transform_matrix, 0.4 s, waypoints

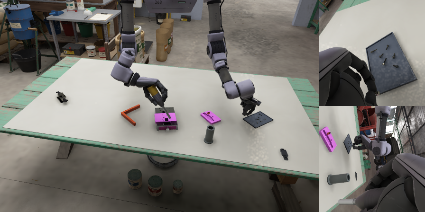R 475 -84 226, 58 42 -70, -35 90 26, 26, tips 15 25 124, 22 66 126, 5 66 124, -12 59 122, -31 61 109. L 389 407 55, 2 -11 -99, 62 -78 10, 0, tips 15 -41 108, 21 -51 109, 5 -45 64, -12 -42 57, -28 -40 52. Base. Camera 1363 -162 827, -81 7 -58, 8 100 1
right matrix: -0.738 -0.350 0.577 0.475 -0.096 0.901 0.423 -0.084 -0.668 0.257 -0.699 0.226; gripper: 0.026; thumb: 0.015 0.025 0.124; index: 0.022 0.066 0.126; middle: 0.005 0.066 0.124; ring: -0.012 0.059 0.122; little: -0.031 0.061 0.109
left matrix: 0.784 0.621 0.024 0.389 0.619 -0.778 -0.105 0.407 -0.047 0.097 -0.994 0.055; gripper: 0.000; thumb: 0.015 -0.041 0.108; index: 0.021 -0.051 0.109; middle: 0.005 -0.045 0.064; ring: -0.012 -0.042 0.057; little: -0.028 -0.040 0.052
base: 0.000 0.000 0.000

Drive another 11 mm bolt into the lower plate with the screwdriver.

right matrix: -0.588 -0.456 0.668 0.518 0.056 0.801 0.596 -0.020 -0.807 0.388 -0.446 0.214; gripper: 0.011; thumb: 0.020 0.064 0.108; index: 0.020 0.041 0.115; middle: 0.005 0.053 0.120; little: -0.032 0.062 0.109
left matrix: 0.979 0.198 0.055 0.432 0.206 -0.944 -0.259 0.338 0.000 0.264 -0.964 0.069; thumb: 0.016 -0.042 0.106; index: 0.021 -0.048 0.107; ring: -0.011 -0.041 0.058; little: -0.027 -0.039 0.053
